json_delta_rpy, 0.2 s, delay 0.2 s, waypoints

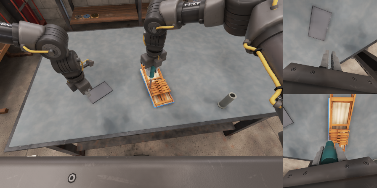R 571 -55 184, 2 1 -100, 51 -86 0, 34. L 460 262 153, 0 0 -100, -70 -71 0, 9. Base. Head 0 58. Camera 118 0 695, 53 0 -85, 0 -100 0

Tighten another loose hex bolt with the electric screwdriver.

{"right": {"position": {"x": 0.4, "y": 1.2, "z": 2.7}, "rotation": {"roll": 0.0, "pitch": 0.3, "yaw": 1.9}, "grip": 0.00}, "left": {"position": {"x": 0.4, "y": -0.7, "z": -0.3}}, "base": {"forward": 0.0, "left": 0.1, "turn_left": 0.0}, "head": {"pan": -0.3, "tilt": 0.1}}
